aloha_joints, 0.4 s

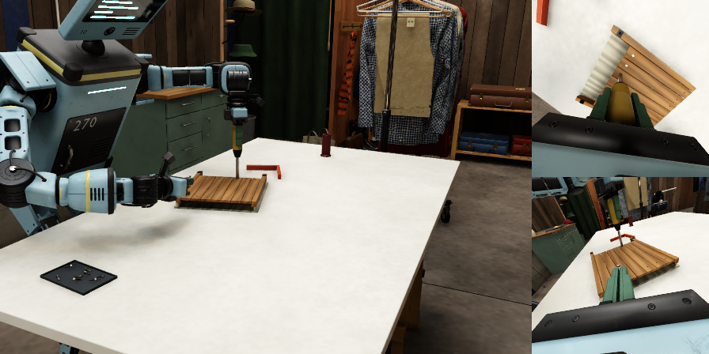R joints 73 40 -62 91 138 -48 94, 504 -48 870, -3 99 -15, 100 3 0, 2. L joints 119 51 -87 106 91 -93 -84, 498 256 931, 0 0 -100, 65 -76 0, 34. Torso joints 388. Base. Camera 1361 -1259 1328, -43 86 -29, 89 45 2
[2.071, 0.891, -1.519, 1.857, 1.593, -1.624, -1.474, 0.31, 1.279, 0.695, -1.075, 1.584, 2.410, -0.845, 1.633, 0.02, 0.388, 0.000, 0.000, 0.000]

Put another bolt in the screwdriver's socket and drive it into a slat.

[2.063, 0.892, -1.523, 1.858, 1.587, -1.614, -1.477, 0.22, 1.281, 0.695, -1.076, 1.582, 2.410, -0.846, 1.634, 0.00, 0.388, 0.000, 0.000, 0.000]
